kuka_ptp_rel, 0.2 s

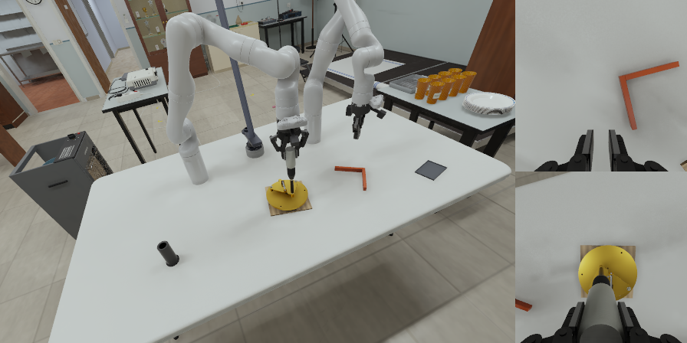R joints 39 29 -6 79 3 72 -60, 424 10 252, 0 0 -100, -25 -97 0, 37. L joints -57 17 -57 125 20 47 130, 343 378 169, 1 0 -100, 61 -79 0, 17. Camera 1062 -295 749, -75 20 -63, 36 92 -14

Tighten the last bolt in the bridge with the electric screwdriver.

R: PTP_REL {A1 0.00, A2 -0.07, A3 0.00, A4 0.31, A5 0.00, A6 -0.24, A7 -0.02}
R: GRIP(27.0)
